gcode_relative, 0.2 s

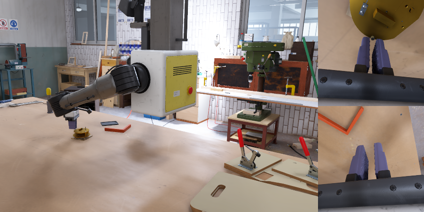R 489 -331 261, -8 3 -100, -35 -94 0, 14. L 621 66 66, 1 0 -100, -55 84 -1, 9. Base. Camera -724 1059 557, 57 -79 -22, -81 -59 1

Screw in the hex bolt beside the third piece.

T2 G91 G1 X-3.6 Y3.8 Z-0.2 A-0.1 B0.0 C22.3 S9.5
